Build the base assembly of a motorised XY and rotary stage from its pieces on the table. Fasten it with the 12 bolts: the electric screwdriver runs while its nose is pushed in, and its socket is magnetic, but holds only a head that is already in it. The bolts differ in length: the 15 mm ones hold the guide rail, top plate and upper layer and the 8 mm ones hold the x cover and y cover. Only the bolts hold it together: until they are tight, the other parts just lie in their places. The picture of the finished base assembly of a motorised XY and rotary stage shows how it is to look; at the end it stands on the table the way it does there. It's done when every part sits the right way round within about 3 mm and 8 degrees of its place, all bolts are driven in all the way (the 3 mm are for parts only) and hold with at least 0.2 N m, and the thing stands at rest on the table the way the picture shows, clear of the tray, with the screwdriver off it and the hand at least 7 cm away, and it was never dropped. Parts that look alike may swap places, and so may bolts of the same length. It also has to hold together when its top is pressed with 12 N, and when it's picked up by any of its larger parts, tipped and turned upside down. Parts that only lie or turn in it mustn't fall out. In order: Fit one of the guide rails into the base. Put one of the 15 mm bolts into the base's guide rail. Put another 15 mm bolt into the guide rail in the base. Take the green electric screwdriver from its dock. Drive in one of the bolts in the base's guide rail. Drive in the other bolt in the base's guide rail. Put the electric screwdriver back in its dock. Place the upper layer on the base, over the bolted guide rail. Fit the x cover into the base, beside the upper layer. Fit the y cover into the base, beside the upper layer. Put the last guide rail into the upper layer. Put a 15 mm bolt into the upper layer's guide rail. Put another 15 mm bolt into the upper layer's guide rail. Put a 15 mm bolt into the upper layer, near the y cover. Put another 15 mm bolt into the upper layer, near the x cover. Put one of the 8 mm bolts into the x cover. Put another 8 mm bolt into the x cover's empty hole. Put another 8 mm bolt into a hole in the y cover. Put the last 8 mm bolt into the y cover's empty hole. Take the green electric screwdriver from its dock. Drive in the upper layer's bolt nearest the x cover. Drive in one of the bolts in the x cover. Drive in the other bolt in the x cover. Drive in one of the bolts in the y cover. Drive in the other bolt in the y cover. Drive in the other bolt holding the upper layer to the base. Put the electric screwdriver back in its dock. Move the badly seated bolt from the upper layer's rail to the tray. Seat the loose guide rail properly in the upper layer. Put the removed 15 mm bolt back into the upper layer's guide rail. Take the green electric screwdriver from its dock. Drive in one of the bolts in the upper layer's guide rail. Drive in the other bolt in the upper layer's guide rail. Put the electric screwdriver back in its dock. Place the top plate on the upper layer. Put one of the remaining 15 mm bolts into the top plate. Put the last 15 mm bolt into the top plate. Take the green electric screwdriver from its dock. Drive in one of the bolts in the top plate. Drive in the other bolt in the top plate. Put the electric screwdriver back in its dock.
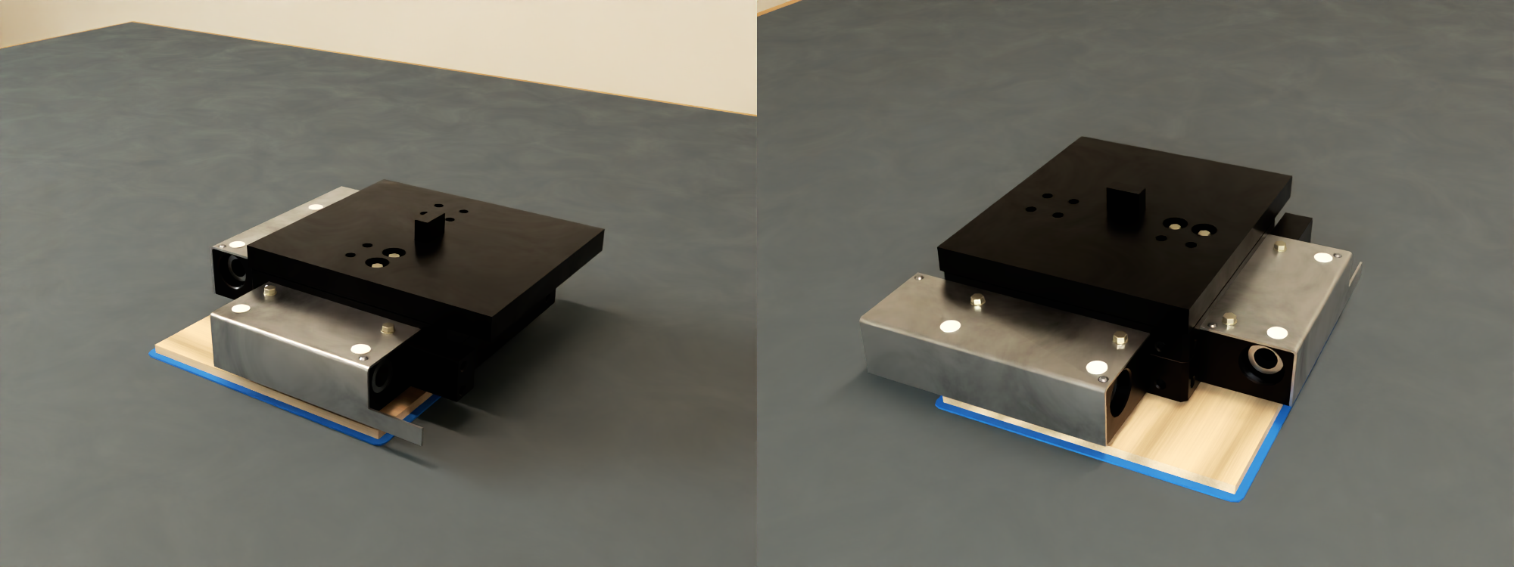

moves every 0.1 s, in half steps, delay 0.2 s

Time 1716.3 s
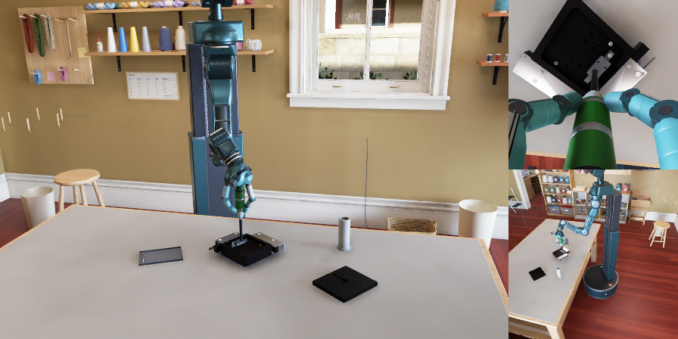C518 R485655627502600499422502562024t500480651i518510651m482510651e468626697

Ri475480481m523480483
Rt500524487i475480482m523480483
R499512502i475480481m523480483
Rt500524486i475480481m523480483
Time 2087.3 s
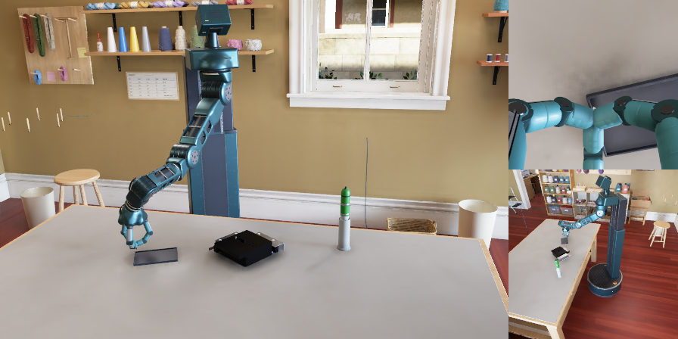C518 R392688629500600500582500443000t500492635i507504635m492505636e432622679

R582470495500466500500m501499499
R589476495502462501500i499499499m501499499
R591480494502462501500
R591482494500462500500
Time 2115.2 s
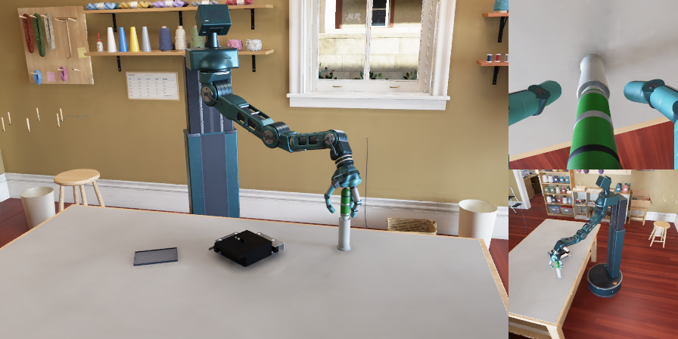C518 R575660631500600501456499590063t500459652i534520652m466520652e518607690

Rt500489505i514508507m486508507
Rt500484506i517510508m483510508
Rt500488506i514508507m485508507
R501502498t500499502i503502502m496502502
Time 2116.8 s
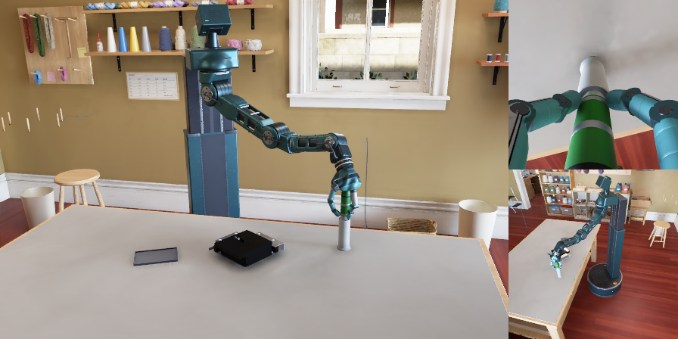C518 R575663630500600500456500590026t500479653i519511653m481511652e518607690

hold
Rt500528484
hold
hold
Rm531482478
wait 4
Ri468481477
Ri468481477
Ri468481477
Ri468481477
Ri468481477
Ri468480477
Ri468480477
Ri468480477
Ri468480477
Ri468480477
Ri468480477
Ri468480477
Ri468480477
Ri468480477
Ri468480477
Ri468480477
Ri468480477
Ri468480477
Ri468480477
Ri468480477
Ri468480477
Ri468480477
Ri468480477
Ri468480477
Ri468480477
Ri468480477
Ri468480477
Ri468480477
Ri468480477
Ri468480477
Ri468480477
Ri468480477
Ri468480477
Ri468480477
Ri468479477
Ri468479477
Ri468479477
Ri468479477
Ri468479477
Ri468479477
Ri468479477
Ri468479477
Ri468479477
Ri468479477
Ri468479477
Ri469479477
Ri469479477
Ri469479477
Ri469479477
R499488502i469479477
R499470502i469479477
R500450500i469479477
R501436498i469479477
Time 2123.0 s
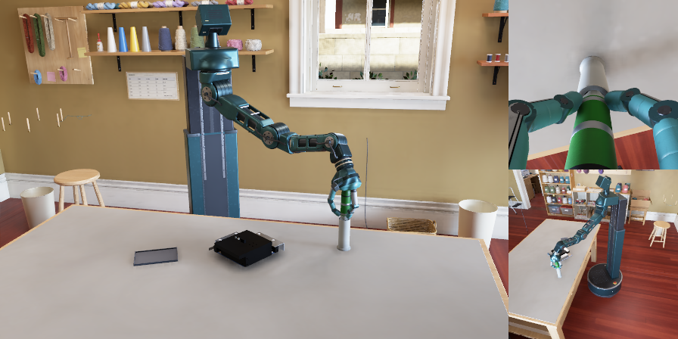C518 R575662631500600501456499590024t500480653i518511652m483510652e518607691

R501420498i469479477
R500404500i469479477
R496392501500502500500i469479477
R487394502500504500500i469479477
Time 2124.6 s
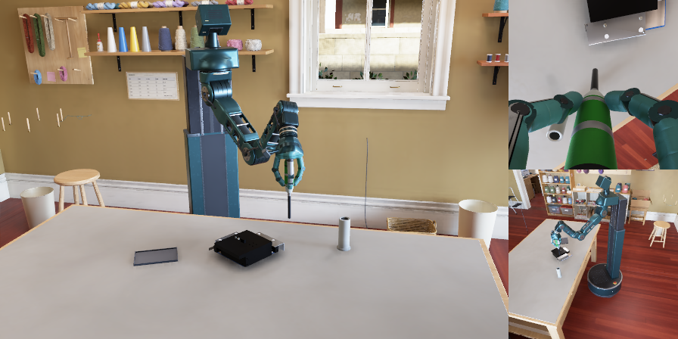C518 R523634628501600500500500600024t500480653i518511652m483510652e499621685

R387512495502528501500i469478476
R387510495502528501500i469478477
R392508494499528502500i469478477
R398510496499526502500t501528484i469478476
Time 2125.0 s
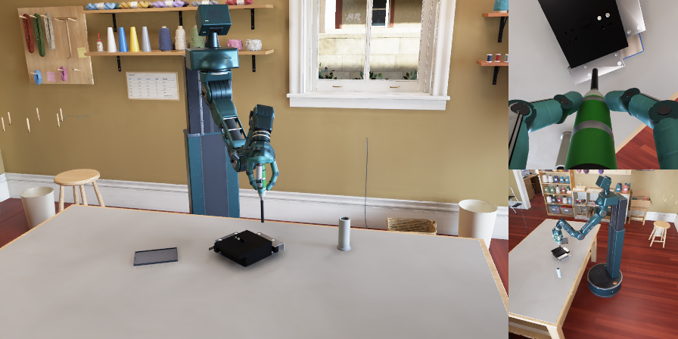C518 R500637626501600500520500598024t500480653i518511652m483510652e488628684

R422516498499520502500t501528484i469478476
R452522498500512500500t501528484i469478476
R479518499500506500500t501528484i469478476m530482478
R494508500t501528484i469478476m530482478
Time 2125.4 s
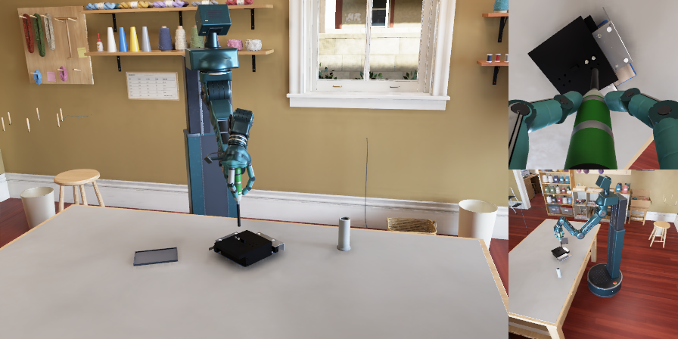C518 R482640626500600500536500593024t500480653i518511652m483510652e477631683

Rt501528484i469478476m530482478
Rt501528484i469478476m530482478
Rt501528484i469478476m530482478
Rt501528484i469478476m530482478
Rt501528484i469478476m530482478
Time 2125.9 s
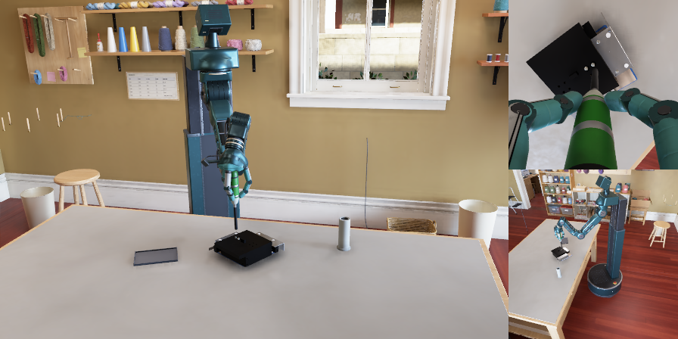C518 R480642625501600500537500593024t500480653i518511652m483510652e475633684

Rt501528484i469478476m530482478
Rt501528484i469478476m530482478
Rt501528484i469478476m530482478
Rt501528484i469478476
Rt501528484i469478476
Rt501528484i469478476
Rt501528484i469478476
Rt501528484i469478476
Rt501528484i469478476
Rt501528484i469478476
Rt501528484i469478476
Rt501528484i469478476
Rt501528484i469478476
Rt501528484i469477476
Rt501528484i469477476m530482479
Rt501528484i469477476m530482479
Rt501528484i469477476m530482479
R500504500t501528484i469477476m530482479
R500516500497500501500t501528484i469477476m530482479
R500524500t501528484i469477476m530482479
R500524500496500501500t501528484i469477476m530482479
R500516500t501528484i469477476m530482479
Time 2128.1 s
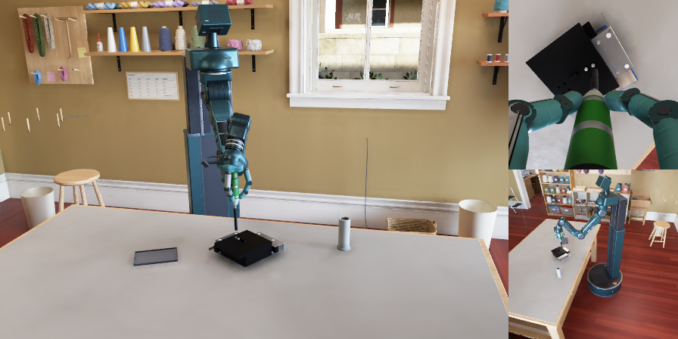C518 R480643625500600499537500593024t500480653i518511652m483510652e475634685

Rt501528484i469477476m530482479
Rt501528484i469477476m530482479
Rt501528484i469477476m530482479
Rt501528484i469477476m530482479
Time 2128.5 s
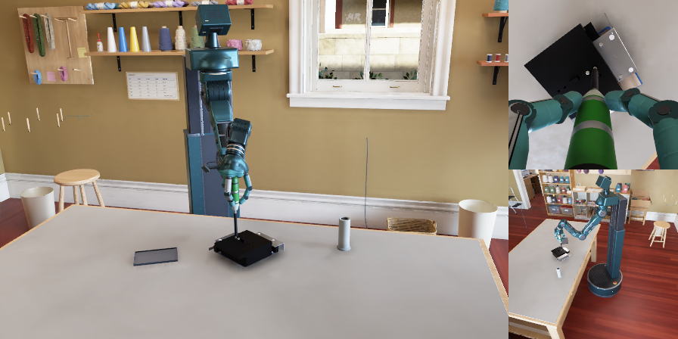C518 R480647625500600498537502593024t500480653i518511652m483510652e475636688

Rt501528484i469477476m530482479
Rt501528484i469477476m529482479
Rt501528484i469477476m529482479
Rt501528484i469477476m529482479
Rt501528484i469477476m529482479
Rt501528484i469477476m529482479
Rt501528484i469477476m529482479
Rt501528484i469477476m529482479
Rt501528484i469477476m529482479
Rt501528484i469477476m529482479
Rt501528484i469477476m529482479
Rt501528484i469477476m529482479
R499500502t501528484i469477476m529482479
Rt501528484i469477476m529482479
Rt501528484i469477476m529482479
Rt501528484i469477476m529482479
Rt501528484i469477476
Rt501528484i469477476m529482480
Rt501528484i469477476m529482480
Rt501528484i469477476m529482480
R498498499t501528484i469477476m529482480
Rt501528484i469477476m529482480
Rt501528484i469477476m529482480
Rt501528484i469477476m529482480
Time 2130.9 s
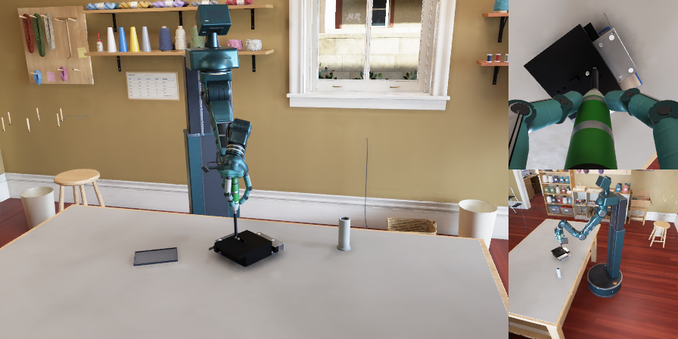C518 R480647625500600498537502593024t500480653i518511652m483510652e475637688

Rt501528484i469477476m529482480
Rt501528484i469477476m529482480
Rt501528484i469477476m529482480
R500500500t501528484i469476476m529482480
R500504500t501528484i469476476m529482480
R500510500t501528484i470476476m529482480
R500512500t501528484i470476476m529482480
R501514503t501528484i470476476m529482480
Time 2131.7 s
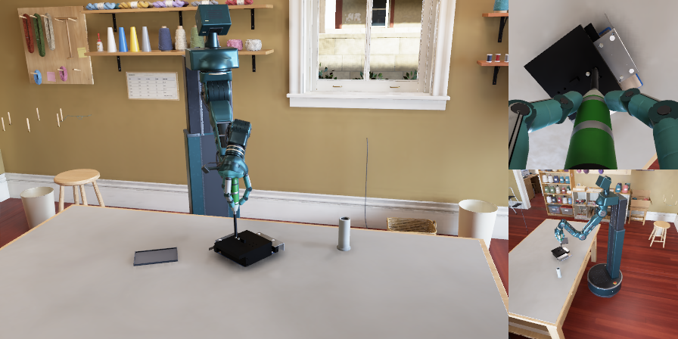C518 R480648625500600498537502593024t500480653i518510652m483510652e475637688

R501514503t501528484i469476476m529482480
R502512501t501528484i470476476m529482480
R501512498t501528484i470477477m528482480
Rt501528484i470476476m528482480
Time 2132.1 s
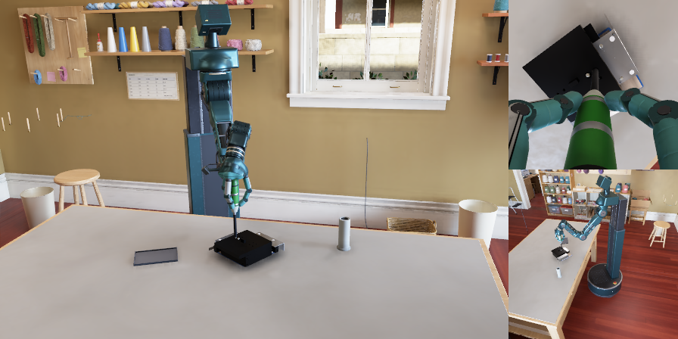C518 R480649625500600497537503593024t500480653i518511652m483510652e475637689

R500510500t501528484i470477476m528482480
R502512501t501528484i470477476m528482480
R502514501t501528484i470477477m528482480
Rt501528484i470477477m528482480
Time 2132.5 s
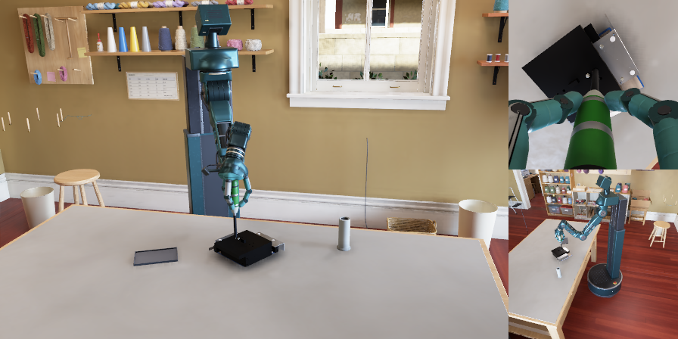C518 R480650625500600497537503593024t500480652i518511652m483510652e474638689

R500514500t501528484i470477477m528482480
Rt501528484i470477477m528482480
R500514500t501528484i470477477m528482480
Rt501528484i470477477m528482480
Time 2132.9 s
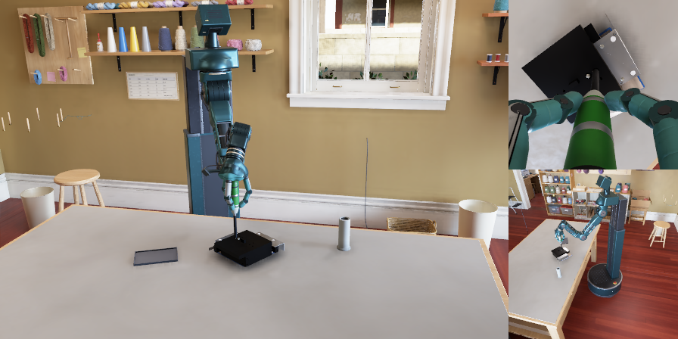C518 R480650625500600497537503593024t500480652i518511652m483510652e474638690

R502514501t501528484i470476477m528483480
R502516501t501528484i470476477m528483480
Rt501528484i470476477m528483480
Rt501528484i470476477m528483481
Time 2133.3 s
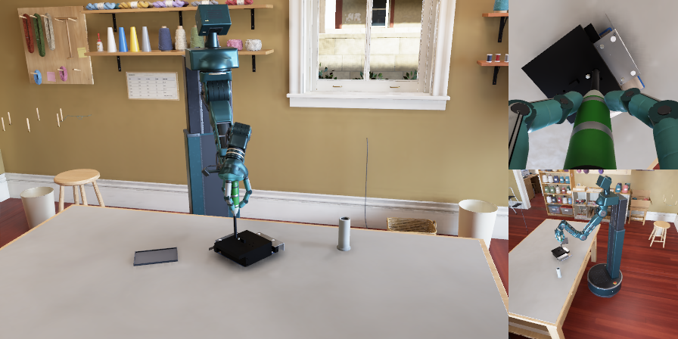C518 R480650625500600497537503593024t500480652i518511652m483510652e474638690

Rt501528484i470476477m528483481
Rt501528484i470476477m528483481
R500516500t501528484i470476477m528483481
Rt501528484i470476477m528483481
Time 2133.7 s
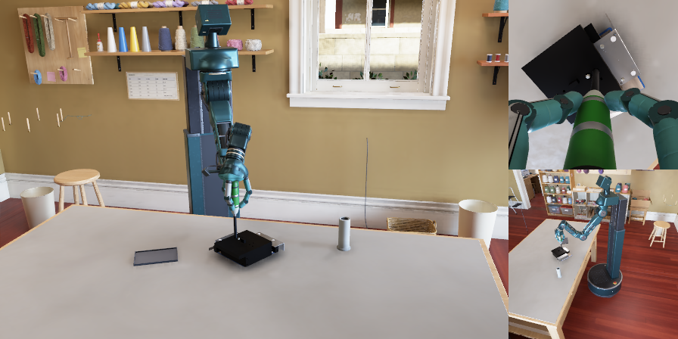C518 R480651625500600497537503593024t500480652i518511652m483510652e474638690

Rt501528484i470476477m528483481
Rt501528484i470476477m528483481
R502516501t501528484i470476477m528483481
Rt501528484i470476477m528483481
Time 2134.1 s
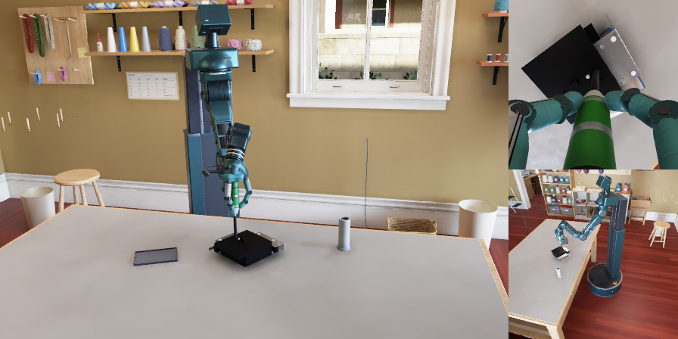C518 R480651625500600497537503593024t500480652i518510652m483510652e474638690

R500516500t501528484i470476477m528483481
R500516500t501528484i470476477m528483481
Rt501528484i470476477m528483481
R502518501t501528484i470476477m528483481
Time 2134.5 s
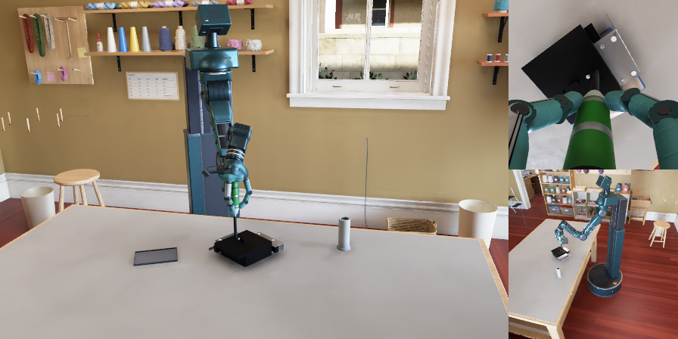C518 R480651625500600497537503593024t500480652i518510652m483510652e474638690

Rt501528484i471476477m528483481
Rt501528484i471476477m528483481
Rt501528484i471476477m528483481
R500518500t501528484i471476477m528483481
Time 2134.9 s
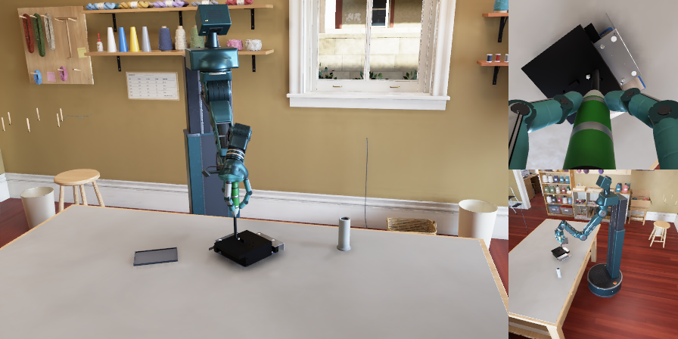C518 R480651625500600497537503593024t500480652i518510652m483510652e474638690

Rt501528484i471476477m528483481
Rt501528484i471476477m528483481
Rt501528484i471476477m528483481
Rt501528484i471476477m528483481
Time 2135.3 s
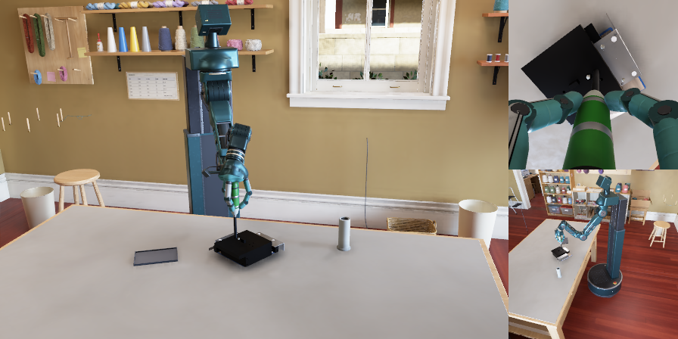C518 R480651625500600497537503593024t500480652i518510652m483510652e474638690

Rt501528484i471476477m528483481
Rt501528484i471476477m528483481
Rt501528484i471476477m528483481
Rt501528484i471476477m527483481
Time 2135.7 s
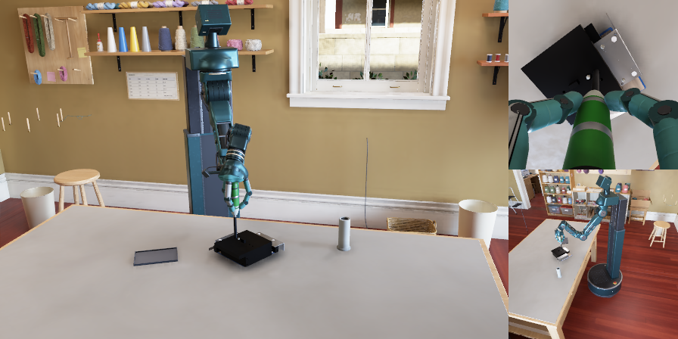C518 R480652625500600497537503593024t500480652i518510652m483510652e474639690

Rt501528484i471476477m527483481
Rt501528484i471476477m527483481
Rt501528484i471476477m527483481
R502518501t501528484i471476477m527483481
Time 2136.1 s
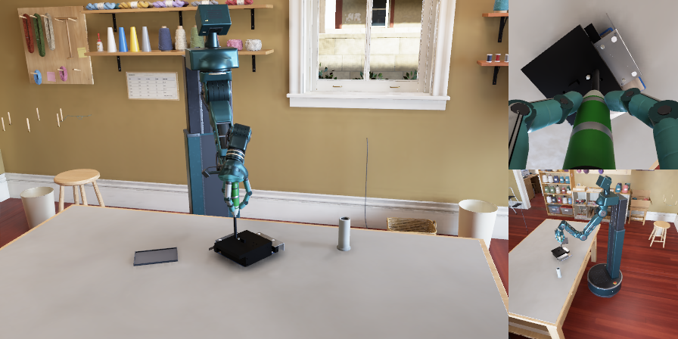C518 R480652625500600497537503593024t500480652i518510652m483510652e474639690

Rt501528484i471476477m527483481
Rt501528484i471476477m527483481
R500516500t501528484i471476477m527483481
Rt501528484i471476477m527483481
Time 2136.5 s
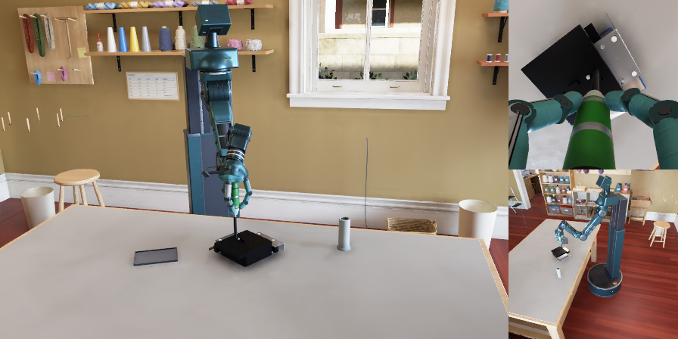C518 R480652625500600496537503593024t500480652i518510652m483510652e474639690

R500518500t501528484i471476477m527483481
Rt501528484i471476477m527483481
Rt501528484i471476477m527483481
R502516501t501528484i471476477m527483481
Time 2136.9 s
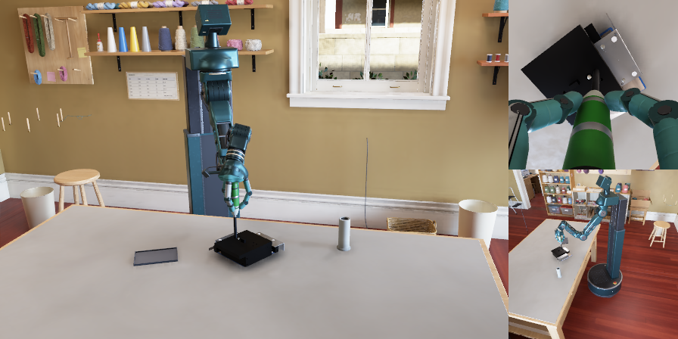C518 R480652625500600496537503593024t500480652i518510652m483510652e474639690

Rt501528484i471476477m527483481
Rt501528484i471476477m527483482
Rt501528484i471476477m527483482
Rt501528484i471476477m527483482
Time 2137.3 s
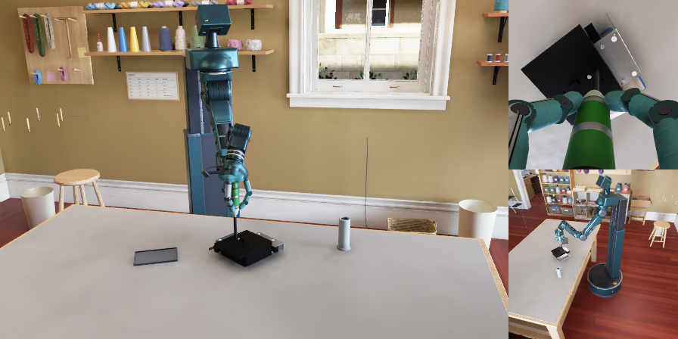C518 R480652625500600496537503593024t500480652i518510652m483510652e474639690

Rt501528484i471476478m527483482
Rt501528484i471476478m527483482
Rt501528484i471476477m527483482
Rt501528484i471476477m527483482
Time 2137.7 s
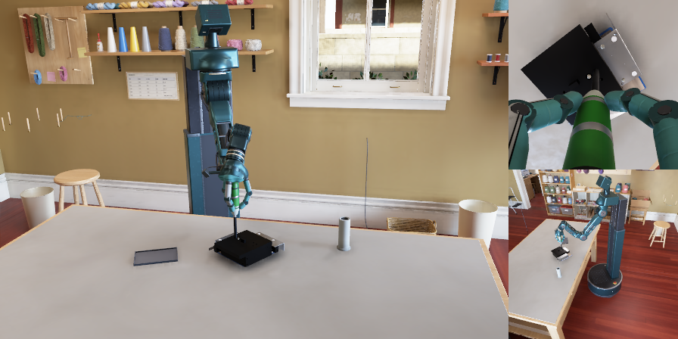C518 R480652625500600496537503593024t500480652i518510652m483510652e474639690

Rt501528484i471476477m527483482
Rt501528484i471476478m527483482
Rt501528484i471476478m527483482
Rt501528484i471476477m527483482
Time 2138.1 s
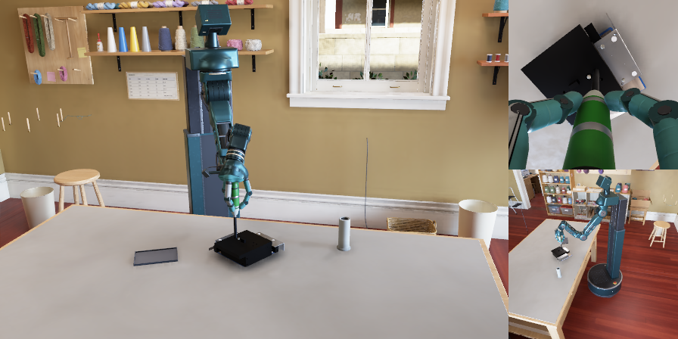C518 R480652625500600496537503593024t500480652i518510652m483510652e474639690

Rt501528484i471476477m527483482
Rt501528484i471476478m527483482
Rt501528484i471476478m527483482
Rt501528484i471476478m527483482
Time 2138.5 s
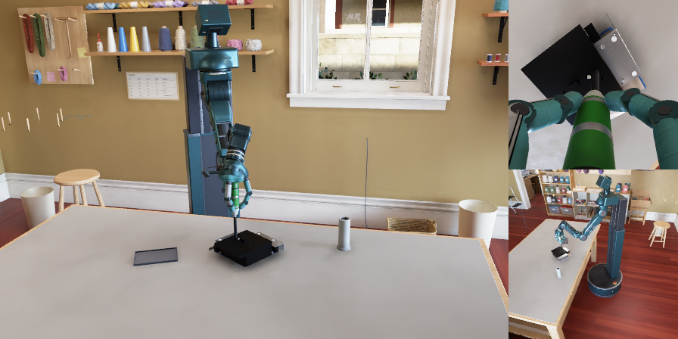C518 R480652625500600496537503593024t500480652i518510652m483510652e474639690

Rt501528484i471476477m527483482
Rt501528484i471476477m527483482
Rt501528484i471476478m527483482
Rt501528484i471476478m527483482
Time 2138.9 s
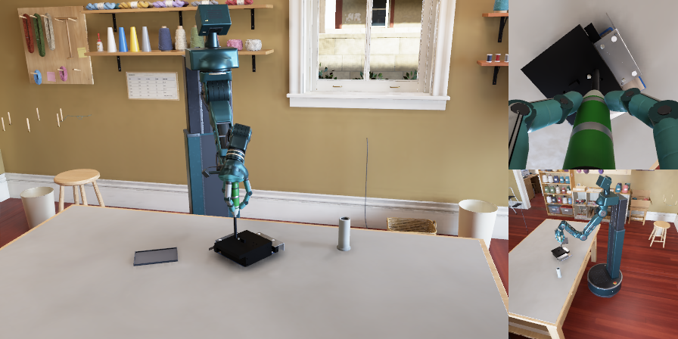C518 R480652625500600496537503593024t500480652i518510652m483510652e474639690

Rt501528484i471476478m527483482
Rt501528484i471475477m527483482
Rt501528484i471475477m527483482
Rt501528484i471475478m527483482
Rt501528484i471475478m527483482
Rt501528484i471475478m527483482
Rt501528484i471475477m527483482
Rt501528484i471475477m526483482
Rt501528484i471475478m526483482
Rt501528484i471475478m526483482
Rt501528484i472475478m526483483
Rt501528484i472475478m526483483
Rt501528484i472475478m526483483
Rt501528484i472475478m526483482
Rt501528484i472475478m526483482
Rt501528484i472475478m526483483
Rt501528484i472475478m526483483
Rt501528484i472475478m526483483
Rt501528484i472475478m526483483
Rt501528484i472475478m526483483
Rt501528484i472475478m526483483
Rt501528484i472475478m526483483
Rt501528484i472475478m526483483
Rt501528484i472475478m526483483
Rt501528484i472475478m526483483
Rt501528484i472475478m526483483
Rt501528484i472475478m526483483
Rt501528484i472475478m526483483
Rt501529484i472475478m526483483
Rt501529484i472475478m526483483
Rt501528484i472475478m526483483
Rt501528484i472475478m526483483
Rt501528484i472475478m526483483
Rt501529484i472475478m526483483
Rt501529484i472475478m526483483
Rt501529484i472475478m526483483
Rt501528484i472475478m526483483
Rt501528484i472475478m526483483
Rt501529484i472475478m526483483
Rt501529484i472475478m526483483
Rt501529484i472475478m526483483
R500500500t501528484i472475478m526483483
R500482500t501528484i472475478m526483483
R504468495t501529484i472475478m526483483
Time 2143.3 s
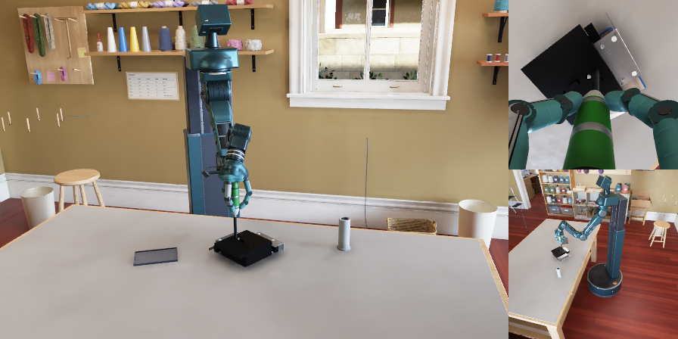C518 R480651625500600497537503593024t500480653i518510652m483510652e474639690

R508458488t501529484i471474476m526483482
R510472489t501529484i471474477m526483482
R510500491t501529484i471475477m526483482
R506512494502500501500t501529483i472475477m526483482
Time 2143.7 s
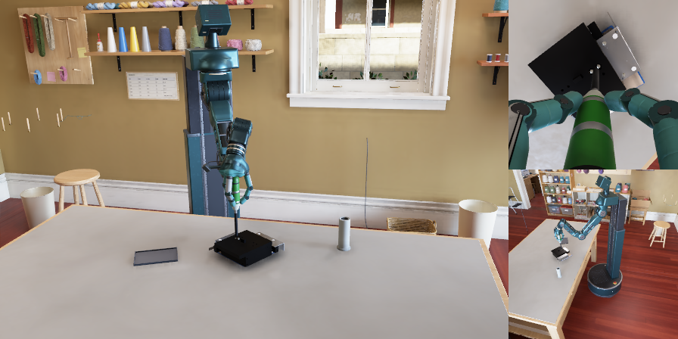C518 R481645623500600497537502593024t500480653i518510652m482510652e475635687

R503508497t501529484i471474477m526483482
Rt501529483i471474476m526483482
Rt501529484i471474477m526483482
Rt501529483i472475477m526483482
